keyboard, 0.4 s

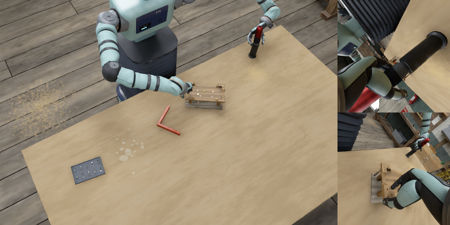R 88 1379 945, 0 100 -1, 71 0 71, 15, tips 12 20 105, 13 59 105, 5 36 62. L 500 1360 1283, 3 34 -94, 98 -17 -3, 49, tips 13 -10 105, 18 -70 106, 4 -72 105. Base. Camera 1492, 0 86 52, 100 0 0

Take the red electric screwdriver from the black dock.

R> x1 L> f3 s7 z9 thumb 0 -5 0 index 0 2 0 middle 0 2 0
